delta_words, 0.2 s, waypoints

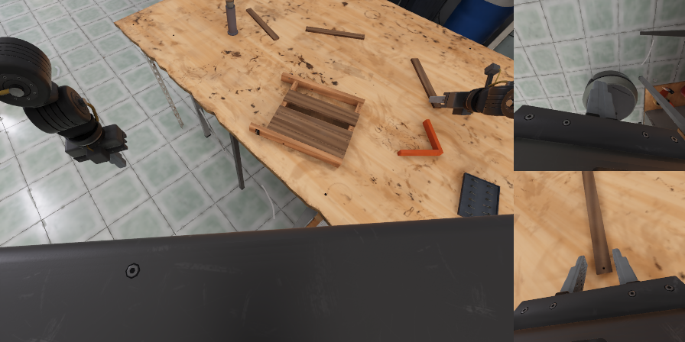R 642 585 563, -2 71 71, 100 1 3, 43. L -371 530 282, 0 100 -1, 94 0 33, 0. Base. Camera 613, 0 90 44, 100 0 0

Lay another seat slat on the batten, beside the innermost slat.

R right 1 down 7 away 6 tipaway 0 L right 0 B500500500
